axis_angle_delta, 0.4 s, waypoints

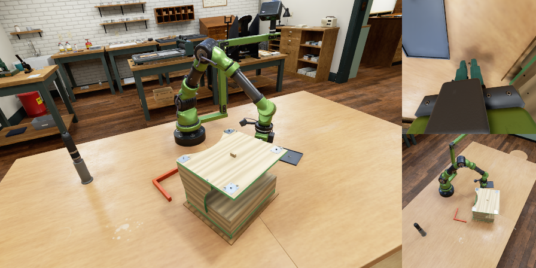R 329 213 794, -6 -6 -100, 72 -69 0, 12. Camera 957 -238 1350, -83 26 -50, 35 93 -9

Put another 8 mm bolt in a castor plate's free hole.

position: -0.1 0.0 -2.0; rotation: 0.00 0.05 -1.00 0.5
